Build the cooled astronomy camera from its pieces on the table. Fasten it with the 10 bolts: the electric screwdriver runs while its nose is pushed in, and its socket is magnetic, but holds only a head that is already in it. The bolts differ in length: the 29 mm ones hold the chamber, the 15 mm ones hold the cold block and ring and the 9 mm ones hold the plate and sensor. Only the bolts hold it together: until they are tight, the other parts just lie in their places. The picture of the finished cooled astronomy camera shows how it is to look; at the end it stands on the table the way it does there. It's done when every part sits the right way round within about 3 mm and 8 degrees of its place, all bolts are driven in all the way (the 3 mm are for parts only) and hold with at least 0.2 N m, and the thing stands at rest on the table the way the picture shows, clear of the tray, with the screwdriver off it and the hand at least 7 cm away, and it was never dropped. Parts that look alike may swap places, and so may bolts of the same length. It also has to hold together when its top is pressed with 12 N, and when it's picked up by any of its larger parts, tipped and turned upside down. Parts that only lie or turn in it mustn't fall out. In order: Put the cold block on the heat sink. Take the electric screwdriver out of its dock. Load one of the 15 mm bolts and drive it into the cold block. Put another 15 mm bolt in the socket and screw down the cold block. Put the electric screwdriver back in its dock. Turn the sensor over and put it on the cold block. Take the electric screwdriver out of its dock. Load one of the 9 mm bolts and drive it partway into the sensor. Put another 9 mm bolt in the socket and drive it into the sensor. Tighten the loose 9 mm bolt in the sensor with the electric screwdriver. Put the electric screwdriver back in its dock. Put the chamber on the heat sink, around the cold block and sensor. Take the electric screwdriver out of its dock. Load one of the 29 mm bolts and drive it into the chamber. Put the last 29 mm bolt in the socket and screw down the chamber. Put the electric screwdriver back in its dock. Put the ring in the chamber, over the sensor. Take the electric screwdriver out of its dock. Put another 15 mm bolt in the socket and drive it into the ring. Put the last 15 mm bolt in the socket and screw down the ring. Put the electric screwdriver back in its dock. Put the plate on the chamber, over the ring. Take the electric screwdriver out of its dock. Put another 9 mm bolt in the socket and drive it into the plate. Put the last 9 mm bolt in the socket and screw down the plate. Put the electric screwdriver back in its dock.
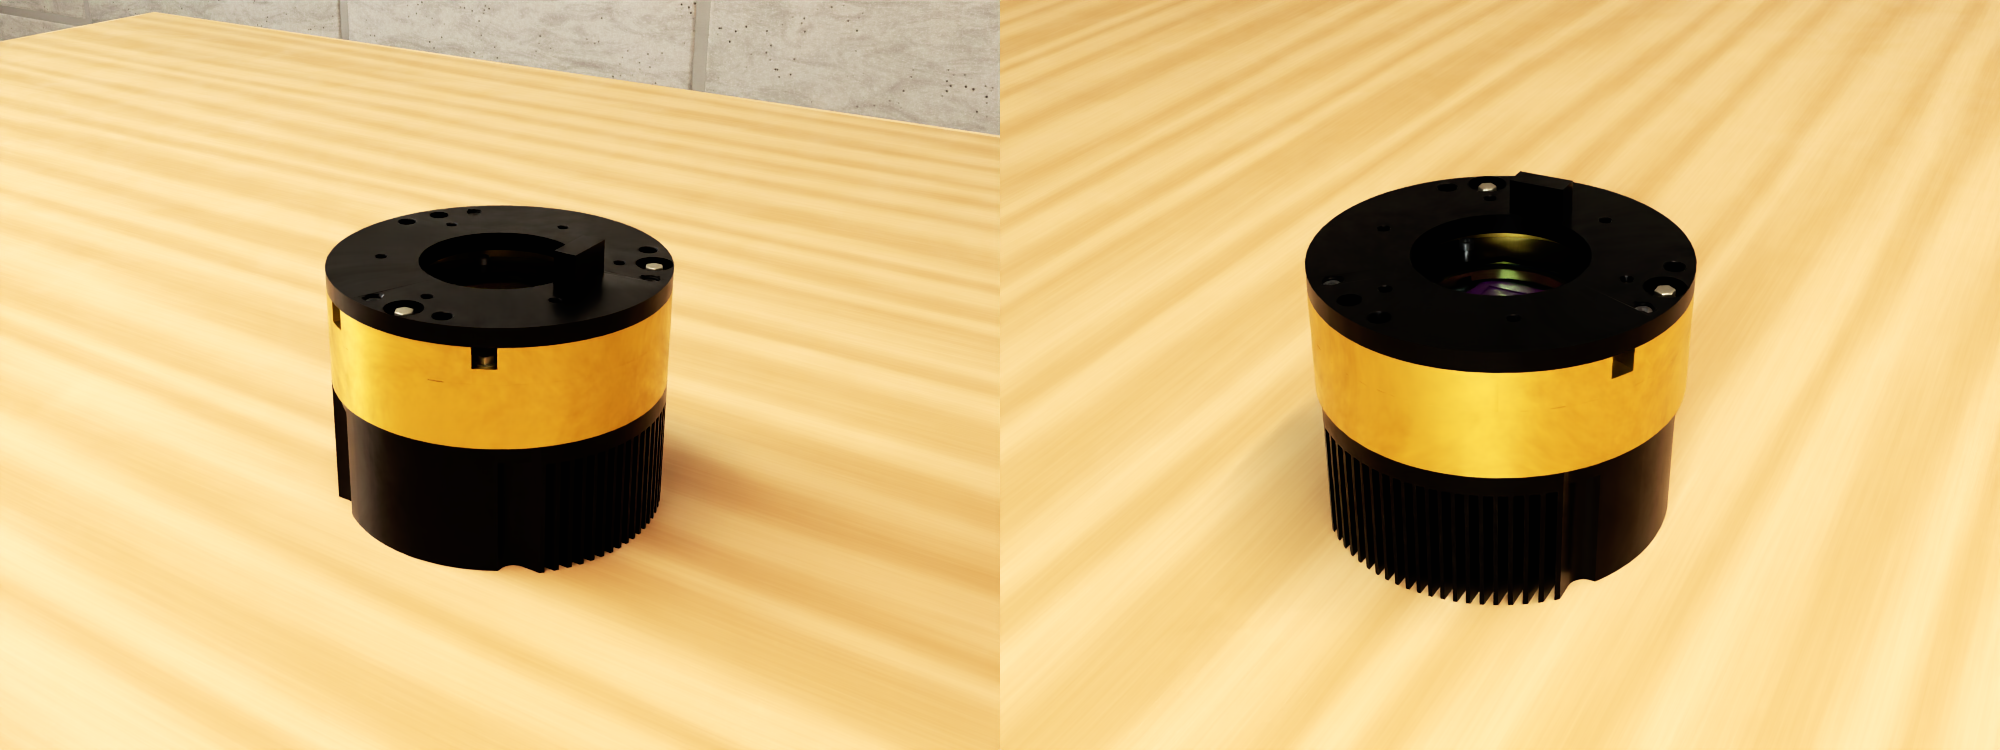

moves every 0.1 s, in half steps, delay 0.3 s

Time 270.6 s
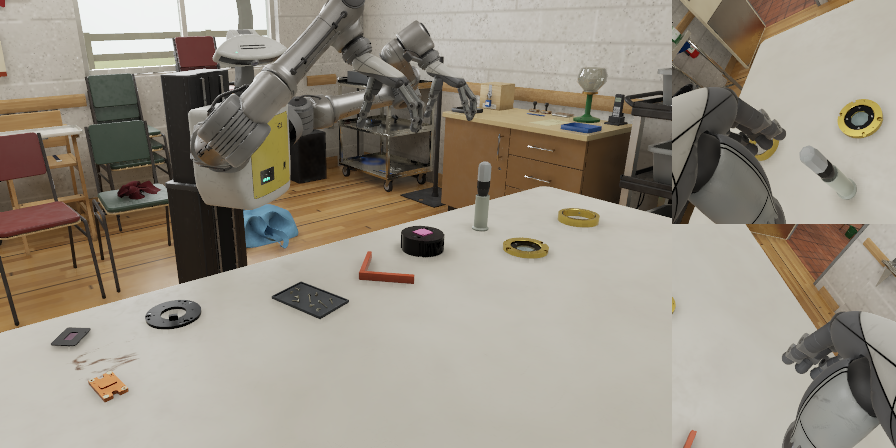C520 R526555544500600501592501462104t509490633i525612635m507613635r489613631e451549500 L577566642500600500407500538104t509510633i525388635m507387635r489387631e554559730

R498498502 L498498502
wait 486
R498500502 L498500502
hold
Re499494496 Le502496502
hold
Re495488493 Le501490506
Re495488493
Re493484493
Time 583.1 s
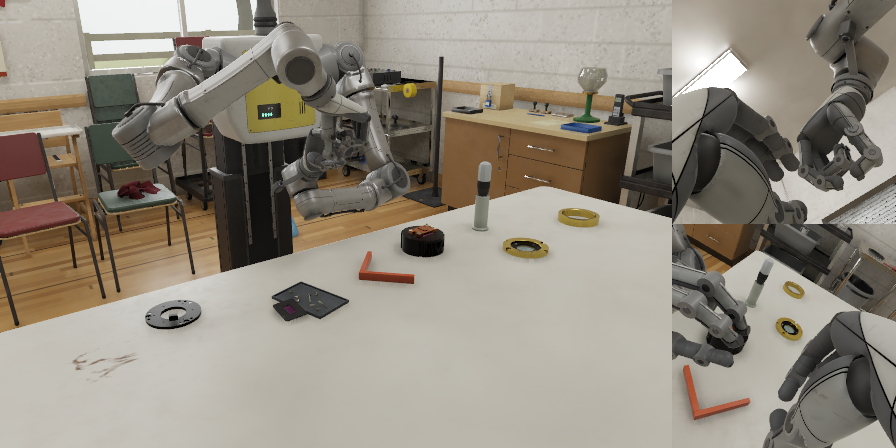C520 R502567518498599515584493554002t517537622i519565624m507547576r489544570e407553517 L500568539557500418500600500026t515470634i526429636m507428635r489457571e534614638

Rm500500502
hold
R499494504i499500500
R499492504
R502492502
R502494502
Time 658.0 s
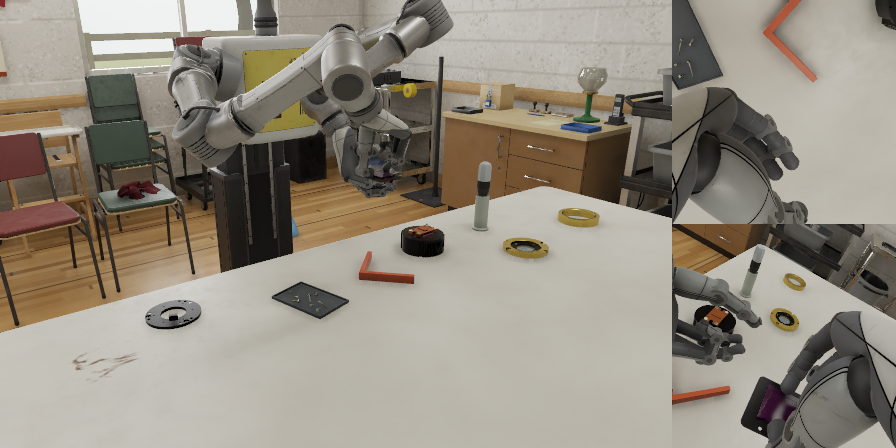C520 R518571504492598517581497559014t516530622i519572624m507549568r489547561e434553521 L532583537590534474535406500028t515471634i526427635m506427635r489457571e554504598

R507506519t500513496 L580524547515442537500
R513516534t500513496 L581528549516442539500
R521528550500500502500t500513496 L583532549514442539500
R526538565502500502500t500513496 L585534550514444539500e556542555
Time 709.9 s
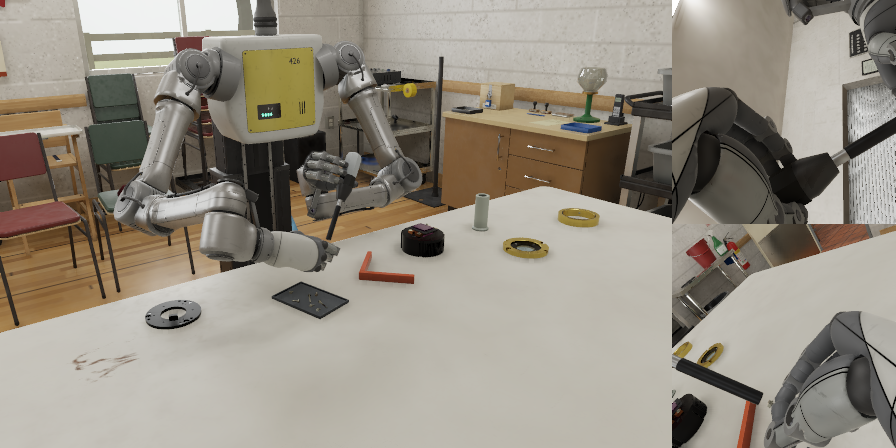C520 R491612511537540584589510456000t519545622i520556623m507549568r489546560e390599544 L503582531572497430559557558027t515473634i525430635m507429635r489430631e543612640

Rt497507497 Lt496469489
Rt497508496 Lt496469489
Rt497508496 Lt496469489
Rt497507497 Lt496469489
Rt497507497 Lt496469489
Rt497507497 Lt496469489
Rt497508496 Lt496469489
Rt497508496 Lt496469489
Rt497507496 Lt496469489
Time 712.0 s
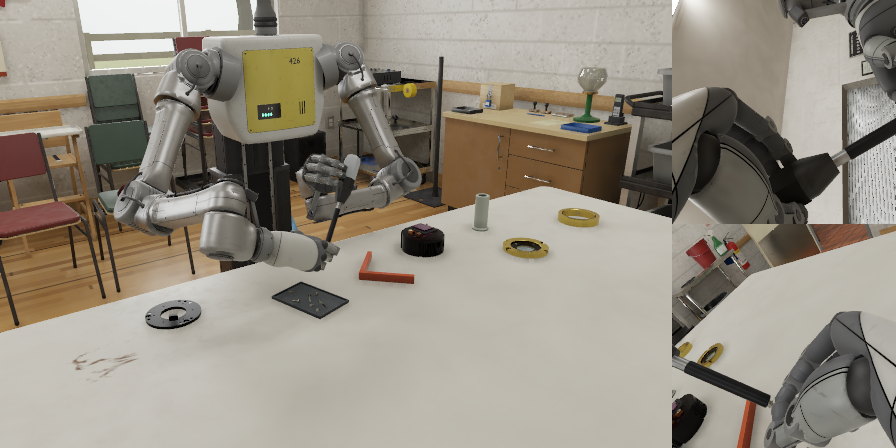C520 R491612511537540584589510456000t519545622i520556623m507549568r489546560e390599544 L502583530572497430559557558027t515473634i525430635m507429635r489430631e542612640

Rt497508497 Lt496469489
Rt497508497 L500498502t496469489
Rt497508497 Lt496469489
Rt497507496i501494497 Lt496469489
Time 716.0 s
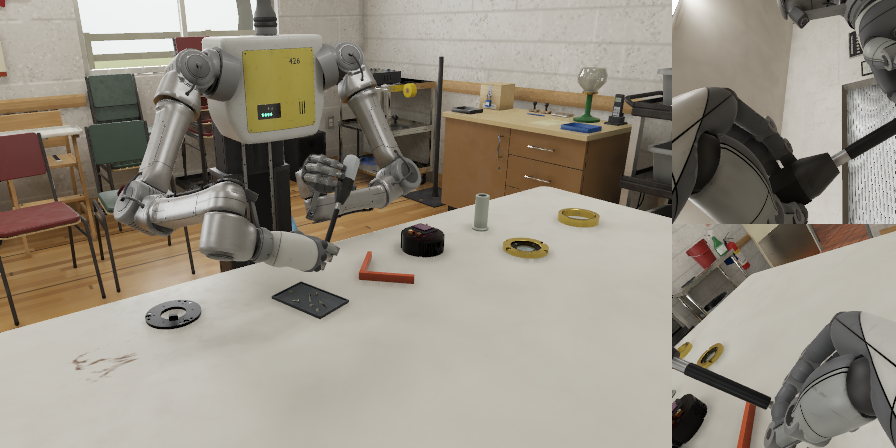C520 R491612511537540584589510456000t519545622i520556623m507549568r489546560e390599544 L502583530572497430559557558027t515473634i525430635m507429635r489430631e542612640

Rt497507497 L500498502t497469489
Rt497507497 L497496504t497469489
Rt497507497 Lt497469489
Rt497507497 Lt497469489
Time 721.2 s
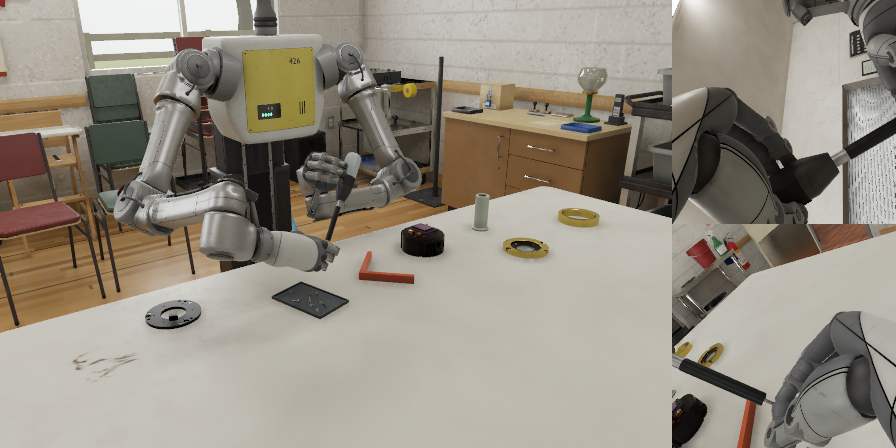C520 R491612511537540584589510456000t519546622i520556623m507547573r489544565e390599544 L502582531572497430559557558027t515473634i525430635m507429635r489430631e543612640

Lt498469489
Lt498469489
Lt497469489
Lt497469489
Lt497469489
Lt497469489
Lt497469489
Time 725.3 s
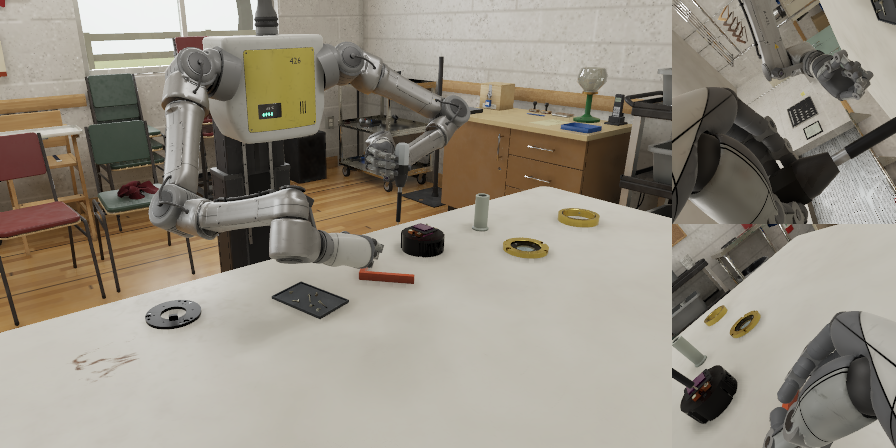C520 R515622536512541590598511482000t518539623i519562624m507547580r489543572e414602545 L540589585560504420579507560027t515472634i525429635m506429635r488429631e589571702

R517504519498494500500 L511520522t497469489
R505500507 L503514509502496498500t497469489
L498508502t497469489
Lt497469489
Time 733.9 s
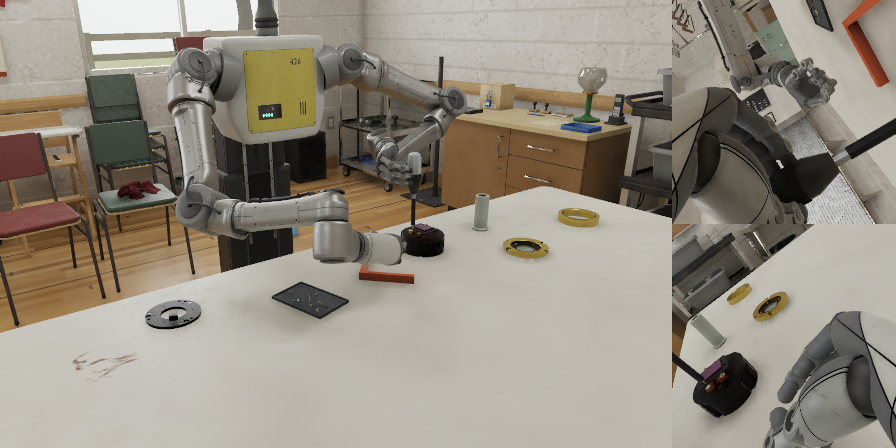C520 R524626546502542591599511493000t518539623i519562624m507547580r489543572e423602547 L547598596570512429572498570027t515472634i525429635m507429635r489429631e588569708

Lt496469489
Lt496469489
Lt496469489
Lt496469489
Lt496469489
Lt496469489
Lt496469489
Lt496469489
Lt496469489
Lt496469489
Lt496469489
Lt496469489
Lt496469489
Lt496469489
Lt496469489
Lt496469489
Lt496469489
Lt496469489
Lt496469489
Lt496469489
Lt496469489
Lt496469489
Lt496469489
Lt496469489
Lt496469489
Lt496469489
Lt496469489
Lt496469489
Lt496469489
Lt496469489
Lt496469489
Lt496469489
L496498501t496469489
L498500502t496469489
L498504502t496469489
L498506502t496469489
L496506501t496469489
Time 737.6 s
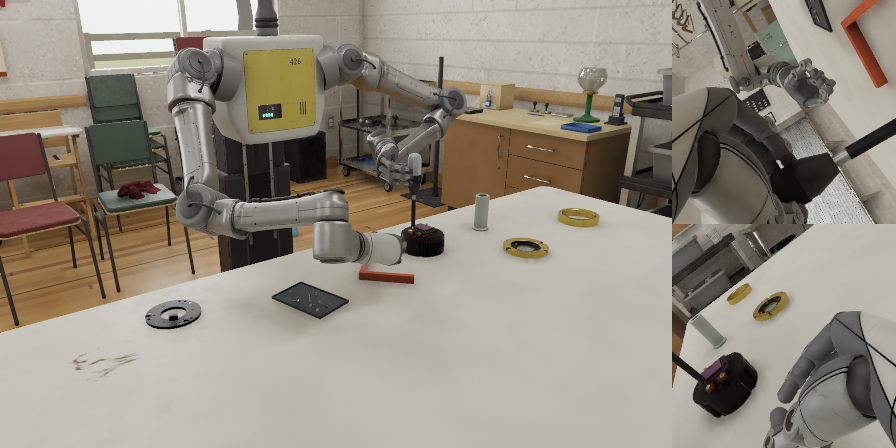C520 R524626546502542591599511493000t518539623i519562624m507547580r489543572e423602547 L547599596570512429572498570027t515472634i525429635m507429635r489429631e588570708

Lt496469489
L498506500t496469489
Lt496469489
Lt496469489
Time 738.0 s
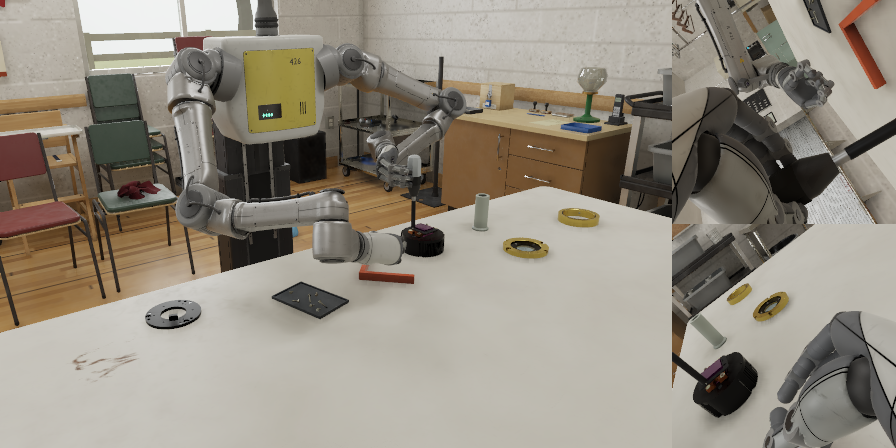C520 R524626546502542591599511493000t518539623i519562624m507547580r489543572e423602547 L547600596570511429572498570027t515472634i525430635m507429635r489429631e587570709

L498504502t496469489
Lt496469489
Lt496469489
Lt496469489
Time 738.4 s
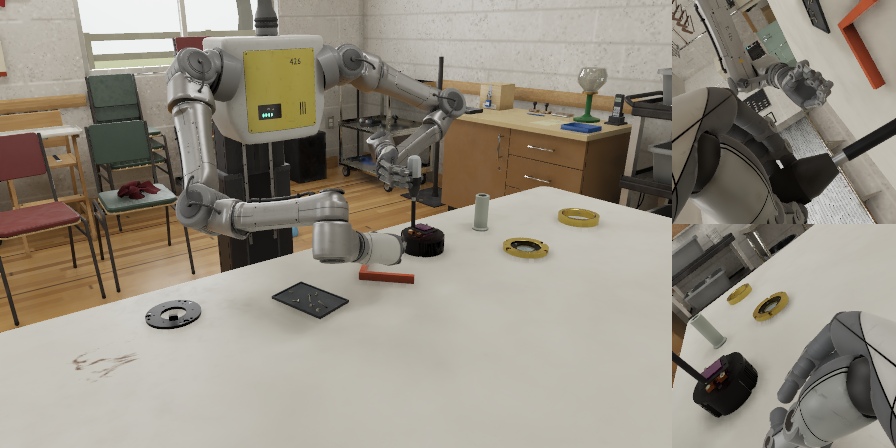C520 R524626546502542591599511493000t518539623i519562624m507547580r489543572e423602547 L547600595570511429572497570027t515472634i525430635m507429635r489429631e587571708

Lt496469489
Lt496469489
Lt496469489
L498504502t496469489
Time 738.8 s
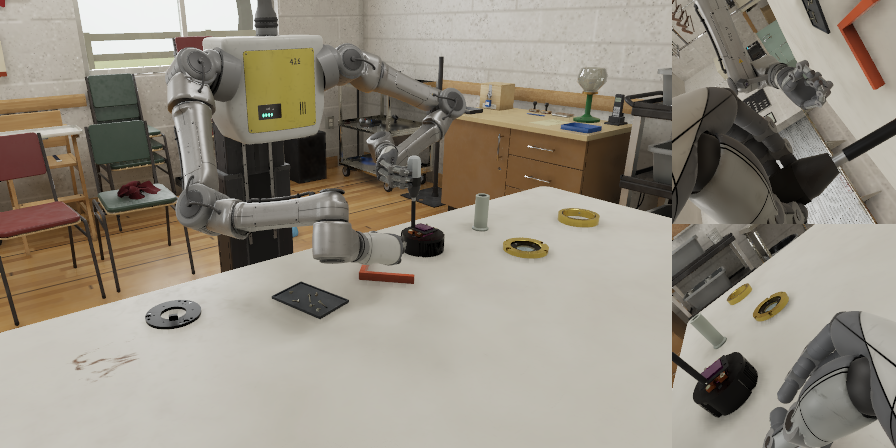C520 R524626546502542591599511493000t518539623i519562624m507547580r489543572e423602547 L547600596570511429572497570027t515472634i525430635m507429635r489429631e587571708

Lt496469489
Lt496469489
Lt496469489
Lt496469489
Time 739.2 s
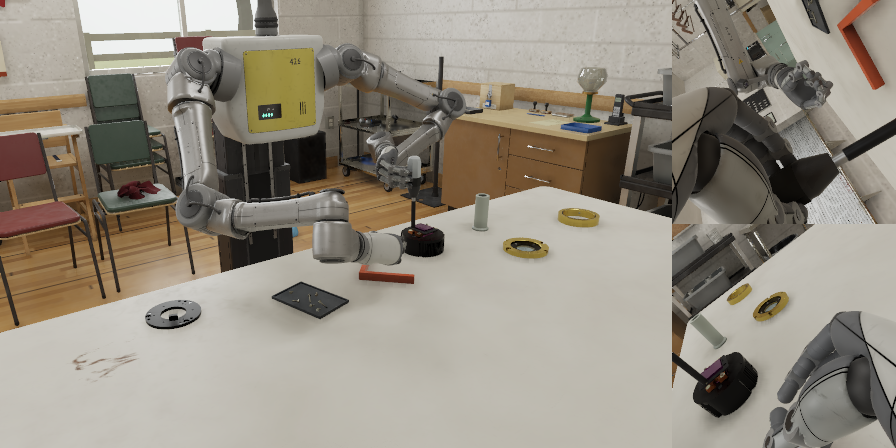C520 R524626546502542591599511493000t518539623i519562624m507547580r489543572e423602547 L547601596570511429572497570027t515472634i525430635m507429635r489429631e587571709

Lt496469489
Lt496469489
Lt496469489
Lt496469489
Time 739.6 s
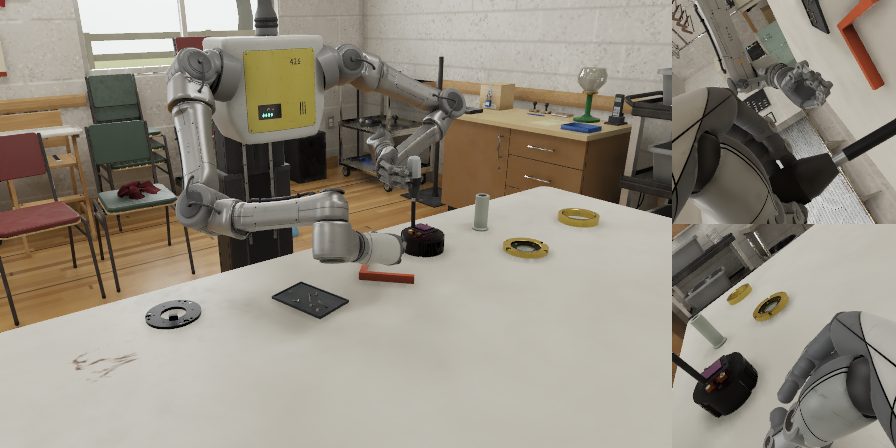C520 R524626546502542591599511493000t518539623i519562624m507547580r489543572e423602547 L547601596570511429572497570027t515472634i525430635m507429635r489429631e587571709

Lt496469489
Lt496469489
Lt496469489
Lt496469489
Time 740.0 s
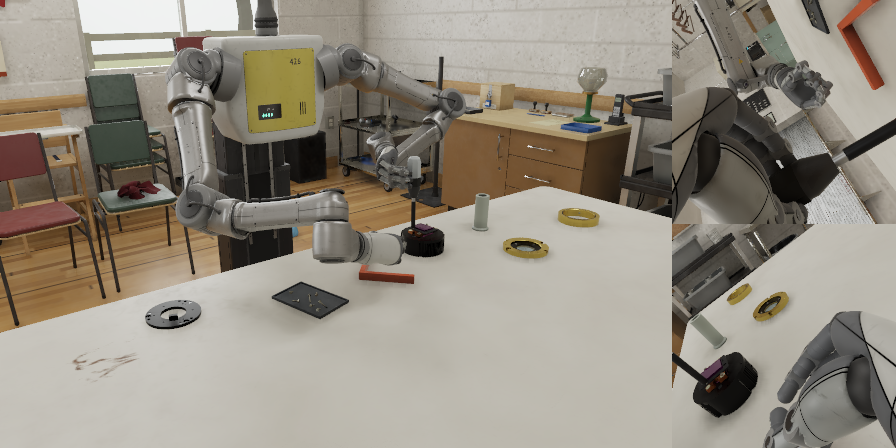C520 R524626546502542591599511493000t518539623i519562624m507547580r489543572e423602547 L547601596570511429572497570027t515472634i525430635m507429635r489429631e587571709

Lt496469489
Lt496469489
Lt496469489
Lt496469489
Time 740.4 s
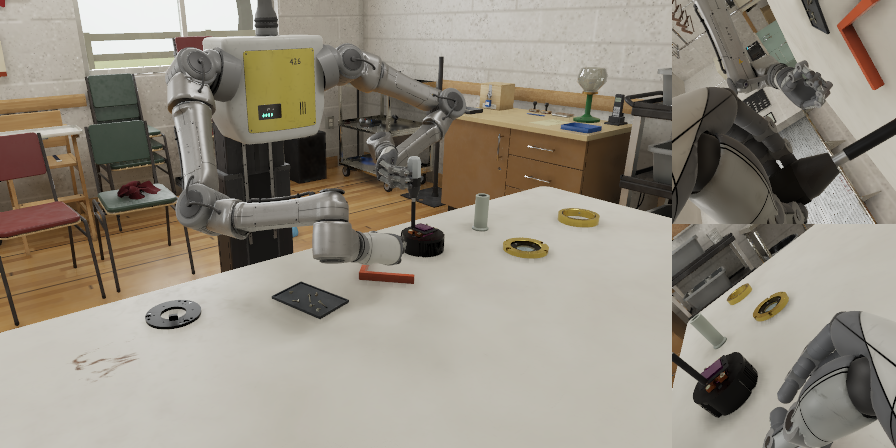C520 R524626546502542591599511493000t518539623i519562624m507547580r489543572e423602547 L547601596570511429572497570027t515472634i525430635m507429635r489429631e587571709

Lt496469489
Lt496469489
Lt496469489
Lt496469489
Lt496469489
Lt496469489
Lt496469489
Lt496469489
Lt495469489
Lt495469489
Lt495469489
Lt495469489
Lt495469489
Lt495469489
Lt495469489
Lt495469489
Lt495469489
Lt495469489
Lt495469489
Lt495469489
Lt495469489
Lt495469489
Lt495469489
Lt495469489
L498500502t495469489
L498498502t495469489
L498492500t495469489
L500486500t495469489
L498480500t495469489
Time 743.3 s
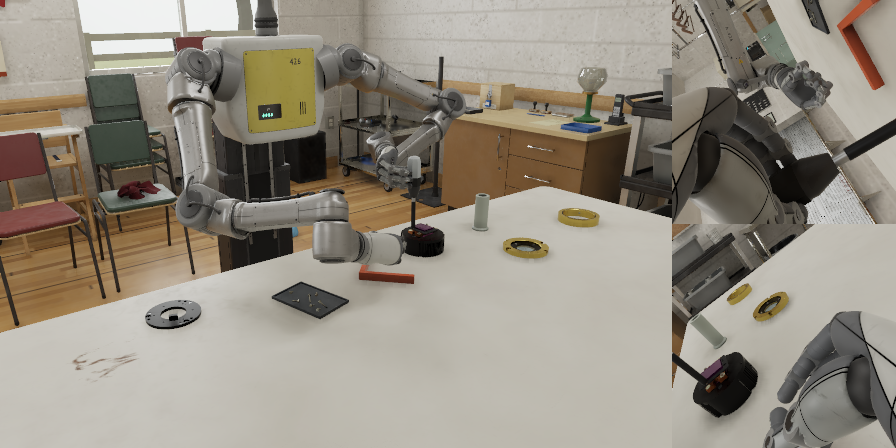C520 R524626546502542591599511493000t518539623i519562624m507547580r489543572e423602547 L547600596570511429572497570027t515472634i525430635m507429635r489429631e587571709

L496474501t495469489
L496478501t495469489
L496482499t495469489
L496488499t495469489
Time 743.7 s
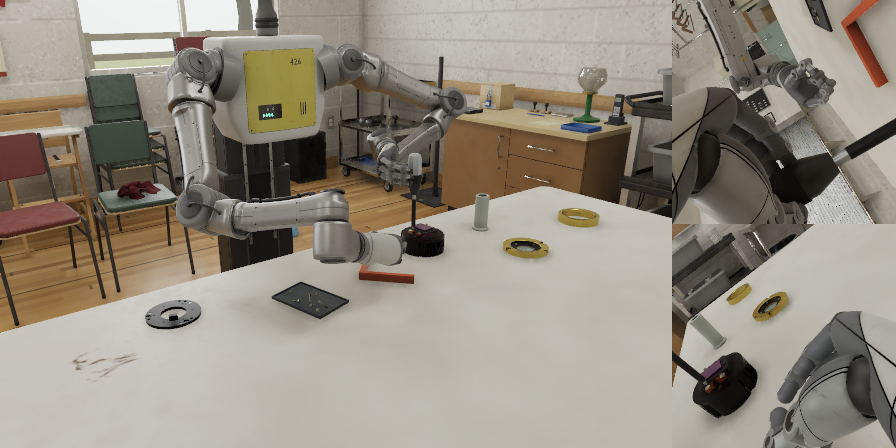C520 R524626546502542591599511493000t518539623i519562624m507547580r489543572e423602547 L547597596570512429572497570027t515472634i525430635m507429635r489429631e588569709

Lt495469489
Lt495469489
L498498502t495469489
Lt495469489
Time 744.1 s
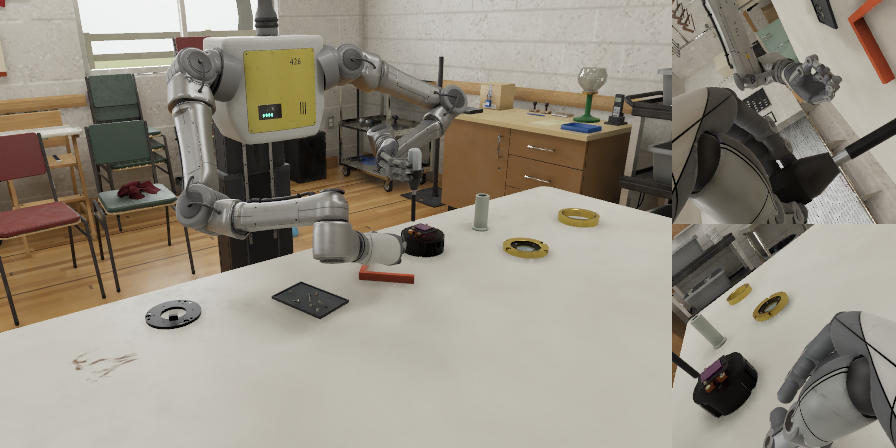C520 R524626546502542591599511493000t518539623i519562624m507547580r489543572e423602547 L547595595570512429572498570027t515472634i525430635m507429635r489429631e588568708

Lt495469489
Lt495469489
Lt495469489
Lt495469489
Lt495469489
Lt495469489
Lt495469489
Lt495469489
Lt495469489
Lt495469489
Lt495469489
Lt495469489
Lt495469489
Lt495469489
Lt495469489
Lt495469489
Lt495469489
Lt495469489
Lt495469489
Lt495469489
Lt495469489
Lt495469489
Lt495469489
Lt495469489
Lt495469489
Lt495469489
Lt495469489
Lt495469489
Lt495469489
Lt495469489
Lt495469489
Lt495469489
Lt495469489
Lt495469489
Lt495469489
Lt495469489
Lt495469489
Lt495469489
Lt495469489
Lt495469489
Lt495469489
Lt495469489
Lt495469489
Lt495469489
Lt495469489
Lt495469489
Lt495469489
Lt495469489
Lt495469489
Lt495469489
Lt495469489
Lt495469489
Lt495469489
Lt495469489
R496498501498502500500 L498496498t495469489
R492500501491504503500 L499490492t495469489
R484500500483508505500 L499480480t495469489
R470502497470516512500 L502468464t495469489e512494461
R460504496459522516500 L505460452t495469489
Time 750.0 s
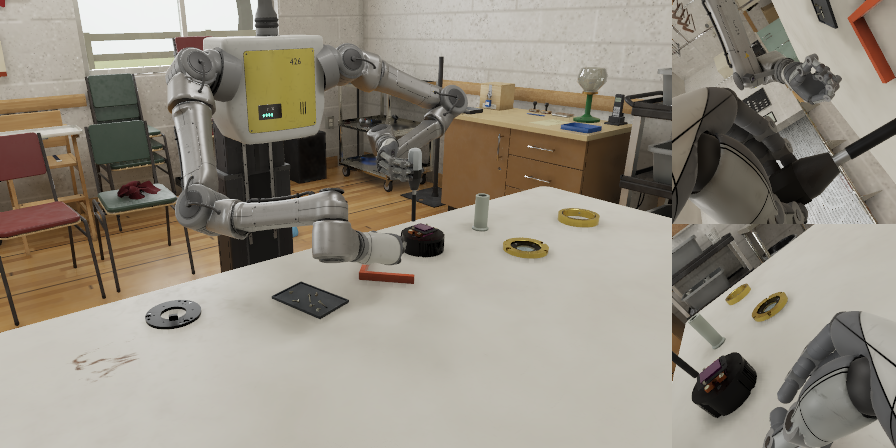C520 R524626546503545589599511491000t518539623i519562624m507547580r489543572e421603547 L547595595570512429572497570027t515472634i525430635m507429635r489429631e588568708

R454506497451526519500 L507450440t495469489
R452506499444530520500 L510444435t495469489
R451506501442532519500 L509446439t495469489e521482432
R453508503442530521500 L508454451t495469489
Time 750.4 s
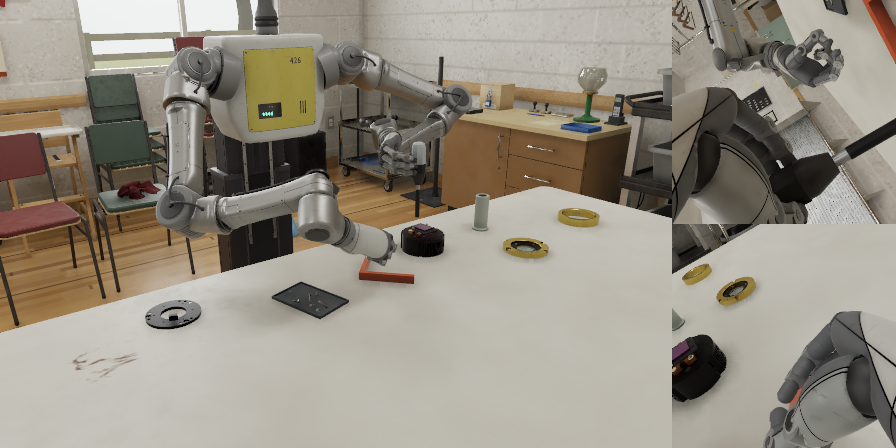C520 R517628544509568572595517472000t518539623i519562624m507547580r489543572e407604547 L549587585570512429572497570027t515472634i525430635m507429635r489429631e591567699

R455508501442530521500 L505466464t495469489
R455508501444528522500 L503476478t495469489
R458510500451516519500 L499488492t495469489
R462510498461502516500 Lt495469489
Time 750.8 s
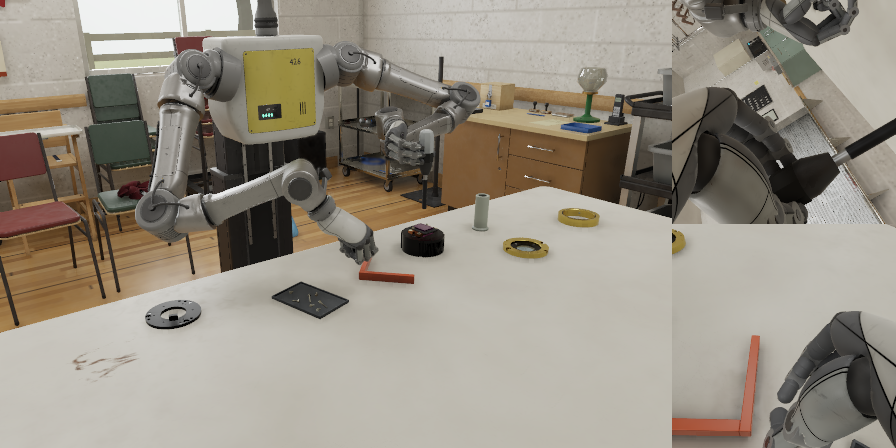C520 R507631542509593535582513445000t518539623i519562624m507547580r489543572e397607550 L551578573570512429571497570027t515472634i525430635m507429635r489429631e594564687

R466512495476480514500 Lt495469489
R471512491490460513500 L498498500t495469489
R477508490502444510500 Lt495469489
R479506493509436509500 Lt495469489
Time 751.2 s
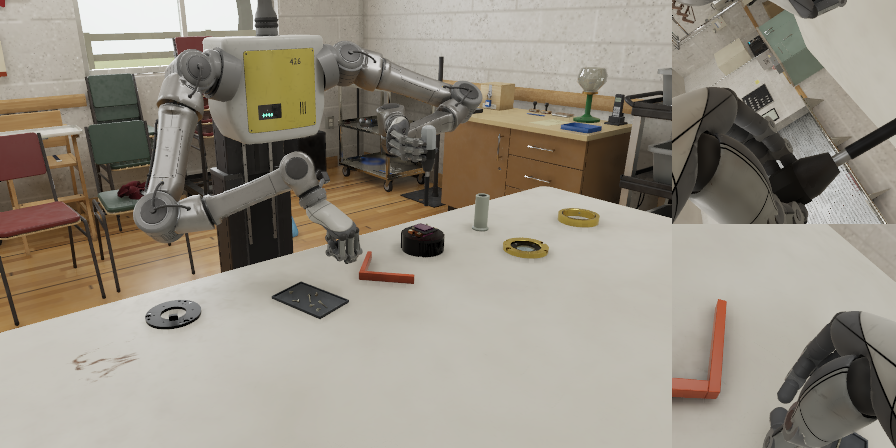C520 R499634540499600507580505441000t518539623i519562624m507547580r489543572e394607551 L551577572570512429572497570027t515472634i525430635m507429635r489429631e595564686

R479506493513432508500 Lt495469489
R479506495515432508500 Lt495469489
R481502495515432508500 Lt495469489
R481502493515432508500 Lt495469489
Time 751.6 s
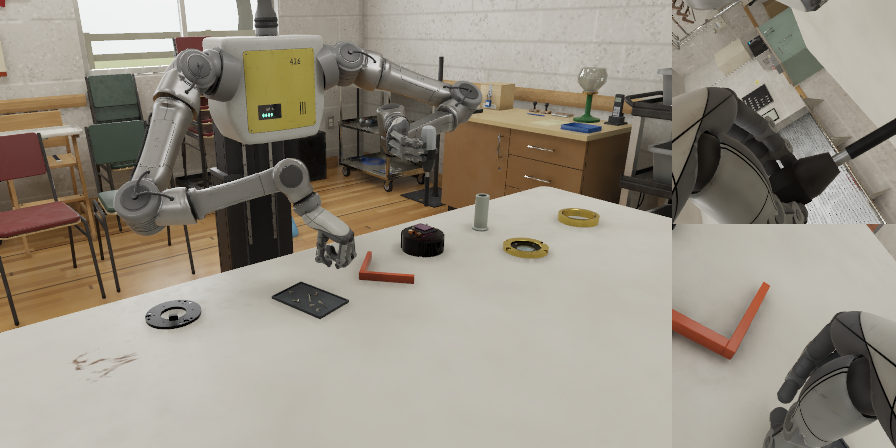C520 R494636539490599507596512475000t518539623i519562624m507547580r489543572e389599543 L551577572570512429572497570027t515472634i525430635m507429635r489429631e595564686

R481502493513432508500 Lt495469489
R480504497513434508500 Lt495469489
R482504499515432508500 Lt495469489
R482504497515432508500 Lt495469489
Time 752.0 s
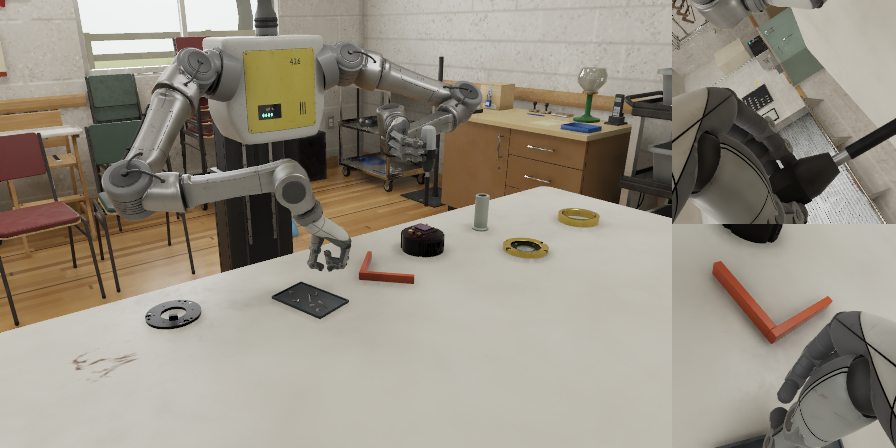C520 R489637537478597507593518532000t518539623i519562624m507547580r489543572e390582530 L551577572570512429571497570027t515472634i525430635m507429635r489429631e595564686

R482504497515432510500 Lt495469489
R482504499513432510500 Lt495469489
R480502499513430510500 Lt495469489
R480502499513432510500 Lt495469489
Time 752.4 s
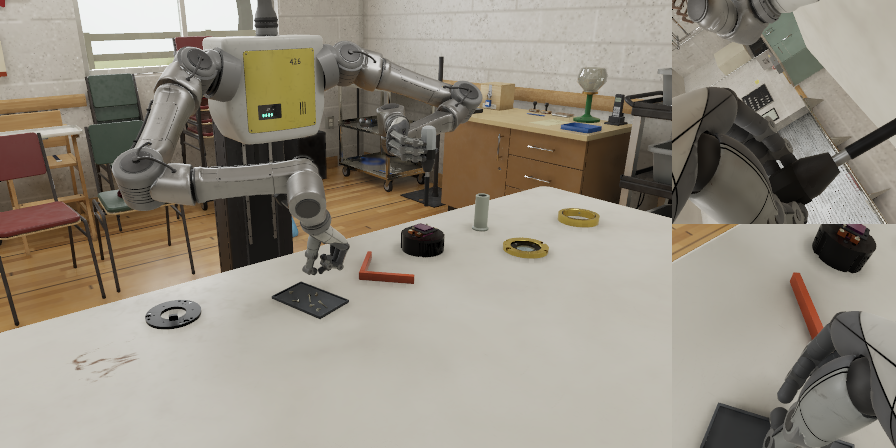C520 R485639536471596504570518569000t518539623i519562624m507547580r489543572e397578526 L551577572570512429571497570027t515472634i525430635m507429635r489429631e595564686

R480504499513432510500 Lt495469489
R480504499513430510500 Lt495469489
R480504499513430510500e568468494 Lt495469489
R480504499513432510500e569446486 Lt495469489
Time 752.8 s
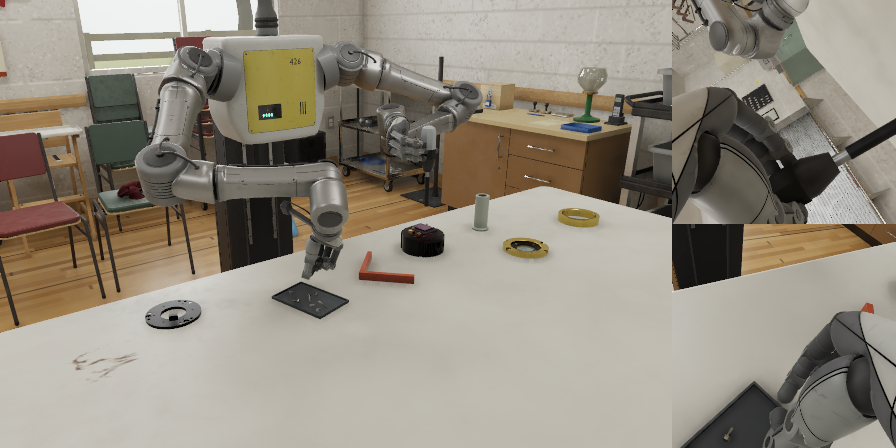C520 R480640535464593495521514597000t518539623i519562624m507547580r489543572e412574524 L551577572570512429571497570027t515472634i525430635m507429635r489429631e595564686

R482502497511440510500e565442488 Lt495469489
R484502500509448507500e556450492 Lt495469489
R488500500507460505500e543462497 Lt495469489
R490498502505474505500 Lt495469489
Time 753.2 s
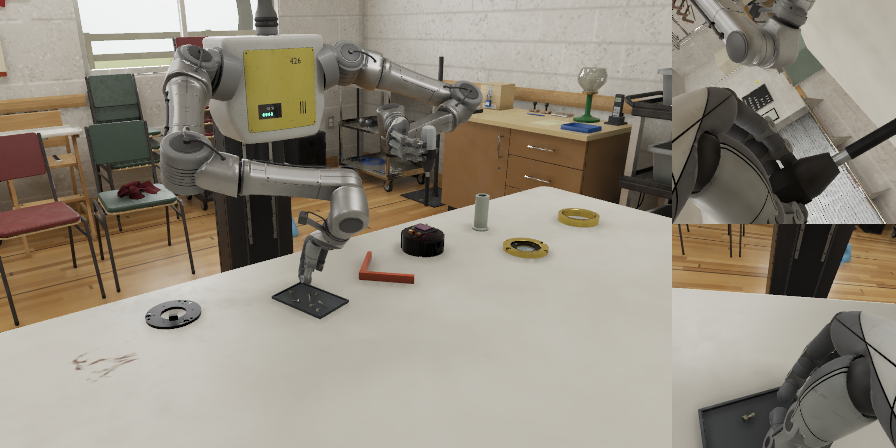C520 R476642534463592485472505596000t518539623i519562624m507547580r489543572e425566522 L552577572570512429571497570027t515472634i525430635m507429635r489429631e594564686

R494498501502488502500 Lt495469489
Lt495469489
Lt495469489
Lt495469489
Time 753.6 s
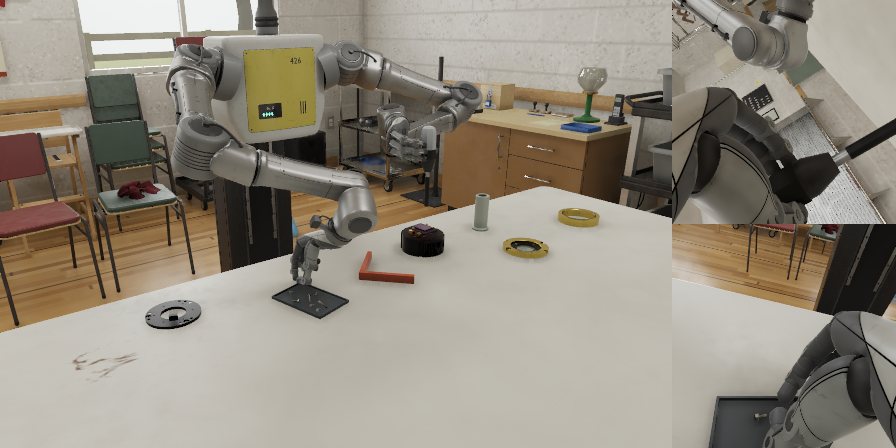C520 R475642534464591481453500588000t518539623i519562624m507547580r489543572e430561522 L552577572570512429571497570027t515472634i525430635m507429635r489429631e594564686

Lt495469489
Lt495469489
Lt495469489
Lt495469489
Lt495469489
Lt495469489
Lt495469489
Lt495469489
Lt495469489
Lt495469489
Lt495469489
Lt495469489
Lt495469489
Lt495469489
Lt495469489
Lt495469489
Lt495469489
Lt495469489
Rt500499500i500501500 Lt495469489
R494504499500502500500t500498500i500502500 Lt495469489
R490510496500506500500 Lt495469489
R485516494500508500500 Lt495469489
R483518491500508500500 Lt495469489
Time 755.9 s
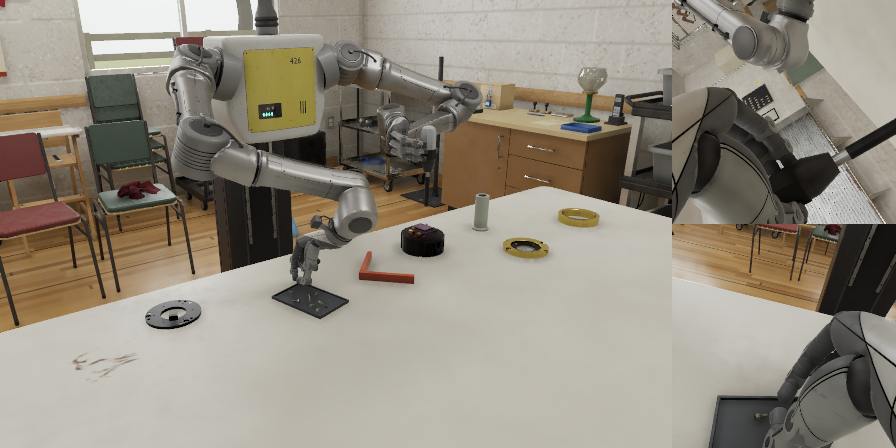C520 R474642534464591481453500588000t518539622i519563624m507547580r489543572e430561522 L552577572570512429571497570027t515472634i525430635m507429635r489429631e594563686

R489518494500506500500 Lt495469489
R494516497500504500500 Lt495469489
R498510500 Lt495469489
R498506502 Lt495469489
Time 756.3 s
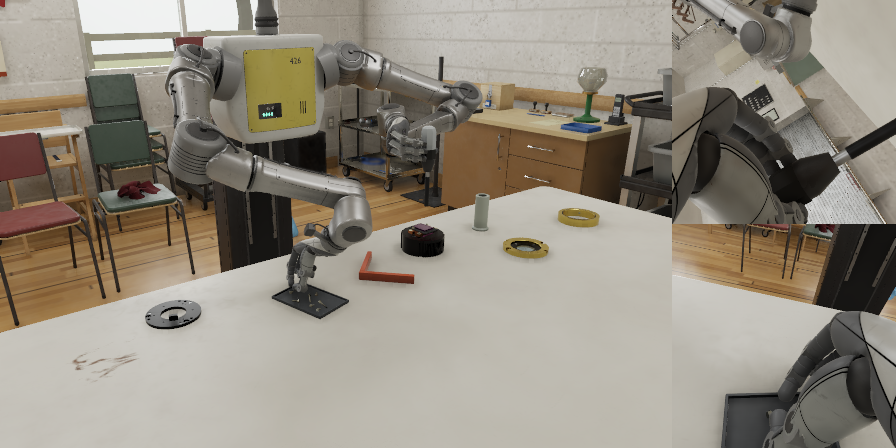C520 R472646532462591483458500591001t518538622i519564624m507547580r489543572e428563522 L551577572570512429572497570027t515472634i525430635m507429635r489429631e594563686

Lt495469489
Lt495469489
Lt495469489
Lt495469489
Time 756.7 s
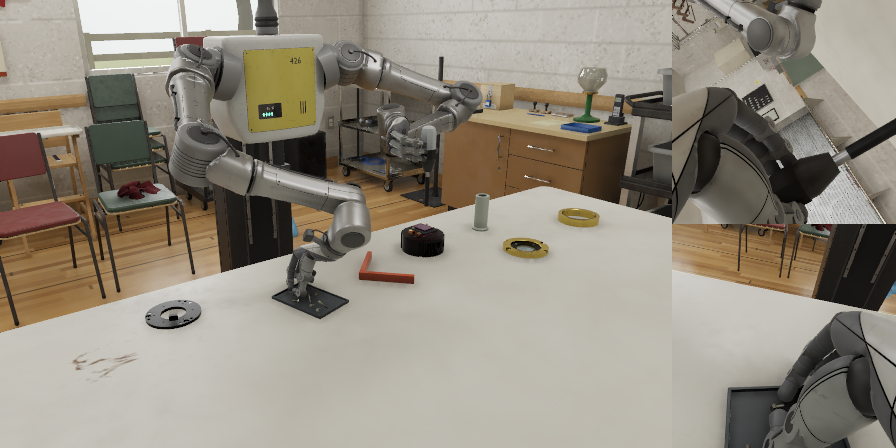C520 R472648532462591483459500591001t518538622i519564624m507547580r489543572e428564523 L552577572570512429571497570027t515472634i525430635m507429635r489429631e594563686

Lt495469489
Lt495469489
Lt495469489
Ri499501500 Lt495469489
Lt495469489
Lt495469489
Rt500503500i500497500 Lt495469489
R498502502t501505500i501495500 Lt495469489
Lt495469489
R498500500t501505500i501495500 Lt495469489
Rt501504500i500496500 Lt495469489
Rt500501500i500499500 Lt495469489
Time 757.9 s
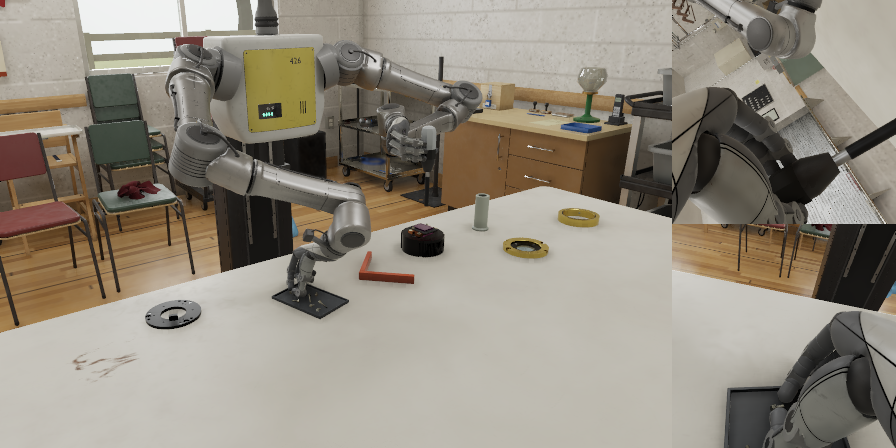C520 R472648532462591483459500591000t518541622i519561623m507547580r489543572e428564523 L552577572570512429572497570027t515472634i525430635m507429635r489429631e594563686

Rt500504498i500496498m500500499r500500498 Lt495469489
Rt501507497i501493497m500500496r500500497 Lt495469489
Rt501508497i501492496r500500497 Lt495469489
R498500502m500500496r500500497 Lt495469489
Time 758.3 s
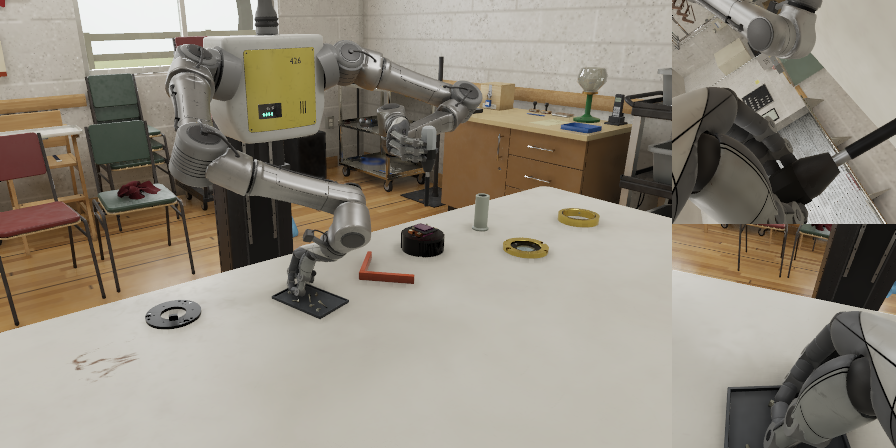C520 R472648532462591483459500591000t519544622i520558624m507547580r489543572e428564523 L552577572570512429571497570027t515472634i525430635m507429635r489429631e594563686

Rm500500497r500500497 Lt495469489
Rm500500497r500500497 Lt495469489
Ri501494497m500500497r500500497 Lt495469489
Rt501508497m500500497r500501497 Lt495469489
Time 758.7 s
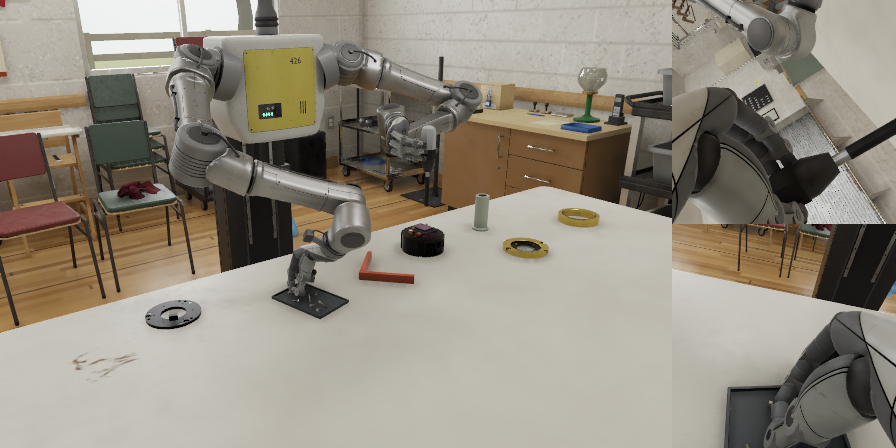C520 R472648532462591483459500591000t519544622i520557623m507547576r489543568e428564523 L552577572570512429572497570027t515472634i525430635m507429635r489429631e594563686

Rt500508497m500500497r500501497 Lt495469489
Rt500507497m500500497r500501497e481554519 Lt495469489
Rm500500497 Lt495469489
Rm500501498r500501498 Lt495469489
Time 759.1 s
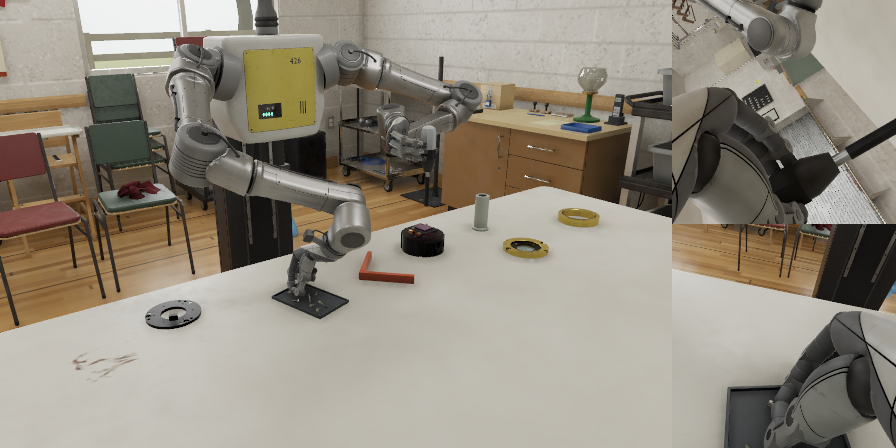C520 R472648532462591483459500591000t519545622i520556623m507547572r489544564e428564523 L552577572570512429571497570027t515472634i525430635m507429635r489429631e594563686

Rm500501498 L498496502500498500500t495469489
R498498502m500501499r500502499 Lt495469489
R498494502e505486495 Lt495469489
R496484501t501507497 Lt495469489
